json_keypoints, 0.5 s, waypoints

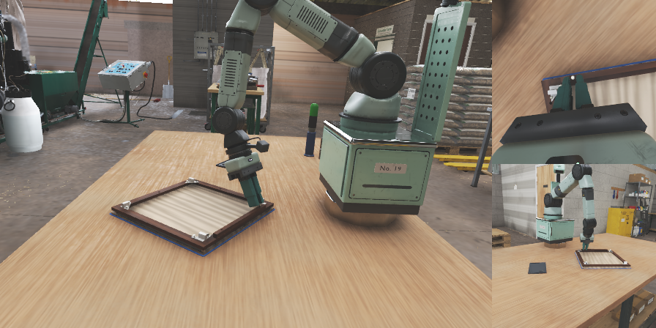R 304 54 44, -35 26 -90, 58 81 0, 12. Camera 373 879 396, -4 -96 -29, -100 3 5
{"arm": {"points": [346.2, 22.9, 152.4, 294.4, 40.7, 44.4, 313.1, 66.7, 44.5]}}

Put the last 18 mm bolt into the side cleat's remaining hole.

{"arm": {"points": [345.8, 22.2, 176.8, 293.7, 39.6, 68.8, 313.0, 66.4, 68.9]}}
